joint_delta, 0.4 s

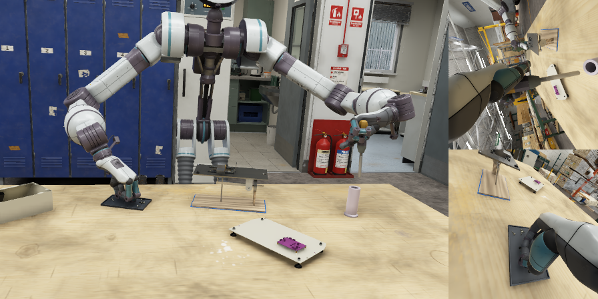R joints 30 50 -23 92 77 -58 -34, 626 -363 1, -8 9 -99, 72 70 0, 0, tips 24 49 133, 28 65 135, 9 55 83. L joints 56 52 -29 73 127 -66 -148, 824 384 275, 81 -43 -39, 44 89 -6, 0, tips 83 -119 98, 31 -53 101, 7 -49 84. Torso joints 518. Base. Camera 1966 -312 532, -95 20 -24, 19 98 6

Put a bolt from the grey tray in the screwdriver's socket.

R500501501501501500500500t501504498i501497499m500500500 L489508488572472577564500t500500501i500500494m500497495
